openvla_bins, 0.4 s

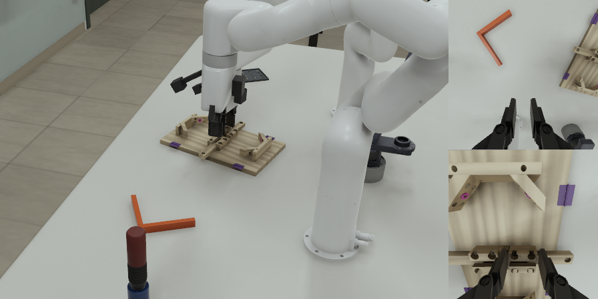R 2 -77 1772, -5 86 52, 51 -42 75, 47. L -16 -59 1401, -4 86 51, 24 -48 84, 22. Camera 896, 4 -86 -51

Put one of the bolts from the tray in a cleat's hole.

130 107 122 132 129 129 136 118 141 91 128 128 128 63
